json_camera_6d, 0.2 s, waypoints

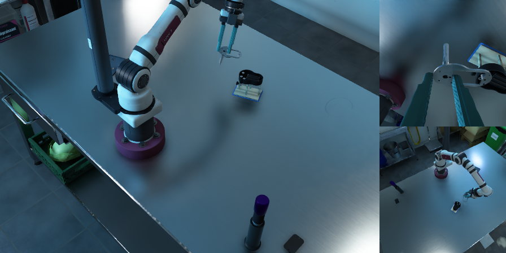R 126 -286 1570, -20 90 40, 98 19 7, 29. Camera 1102, 1 -69 -73
{"arm": {"position": [0.126, -0.286, 1.570], "rotation": [0.009, -0.404, 0.915, 0.980, 0.187, 0.073], "gripper": 0.029}}

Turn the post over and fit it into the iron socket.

{"arm": {"position": [0.160, -0.277, 1.543], "rotation": [0.232, -0.281, 0.931, 0.966, 0.180, -0.187], "gripper": 0.000}}
